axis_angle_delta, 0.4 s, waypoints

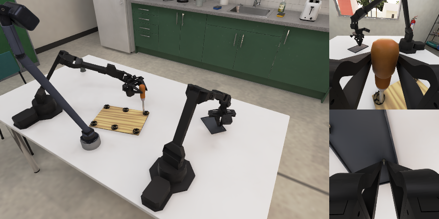R 490 -548 775, 0 0 -100, 56 -83 0, 9. L 355 -107 942, -20 -97 -14, -98 20 0, 36. Camera -491 -757 1633, 68 40 -62, 52 -86 0

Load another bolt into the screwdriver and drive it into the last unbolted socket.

right position: 0.0 0.0 0.1; rotation: 0.75 0.22 0.62 0.6; gripper: 0.0
left position: 0.0 0.0 0.0; gripper: 3.2
